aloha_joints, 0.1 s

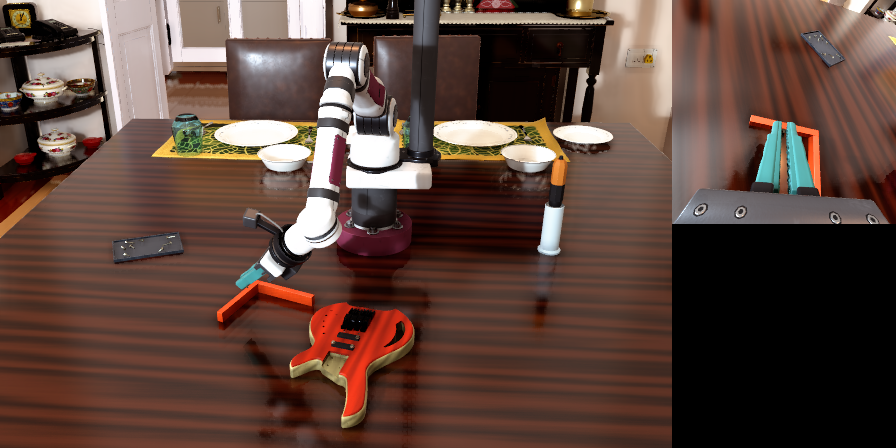R joints 11 52 93 -70 80 -77, 325 -231 834, -44 -61 -67, -90 35 27, 6. Camera 1430 4 1467, -90 -6 -42, -6 100 -1
[0.193, 0.913, 1.628, -1.221, 1.404, -1.351, 0.08]

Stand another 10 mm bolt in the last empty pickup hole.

[0.035, 1.004, 1.521, -1.295, 1.583, -1.293, 0.04]
